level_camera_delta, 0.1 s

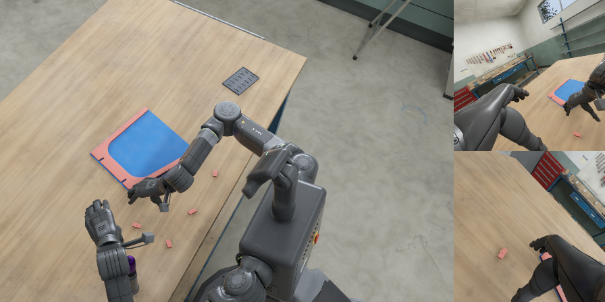R -87 1563 890, 1 100 0, -97 1 23, 96, tips 15 -12 123, 21 106 124, 4 106 125, -13 107 122, -28 104 102. L -167 1323 692, 3 88 48, 50 40 -77, 96, tips 15 12 123, 21 -106 124, 4 -106 125, -13 -107 122, -28 -104 102. Base. Camera 1631, 10 80 59, 99 -12 0

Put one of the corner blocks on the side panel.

R479520471499500501500t500500500r500500500 L501510462496520492500t500500500 B500500500
